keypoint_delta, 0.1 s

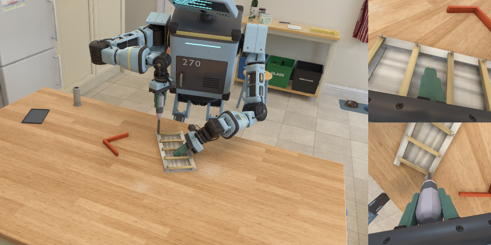R -53 724 1464, 0 100 0, -61 0 -79, 33. L 36 886 1301, -78 61 -17, -21 0 98, 0. Base. Camera 1665, 4 48 87, 100 -8 0

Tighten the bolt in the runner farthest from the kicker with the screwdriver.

R500504500480500474520500526 L500504500502502501502502501 B500500500
